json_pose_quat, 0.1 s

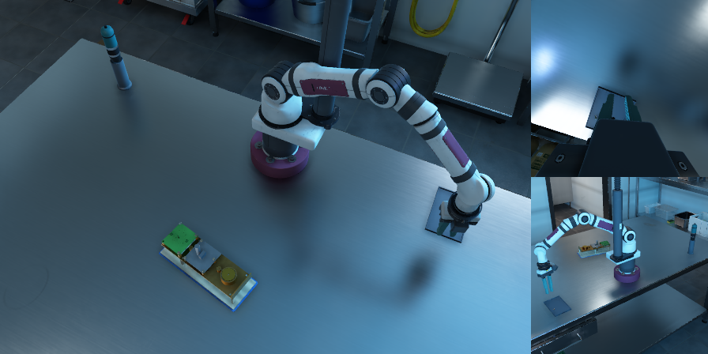R 74 496 53, -16 1 -99, 30 -95 -6, 20. Camera 804 348 1128, -52 -25 -82, -44 90 0
{"arm": {"position": [0.074, 0.496, 0.053], "rotation": [0.019, -0.985, -0.156, 0.078], "gripper": 0.020}}

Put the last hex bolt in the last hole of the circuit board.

{"arm": {"position": [0.019, 0.510, 0.046], "rotation": [0.011, -0.972, -0.229, 0.042]}}
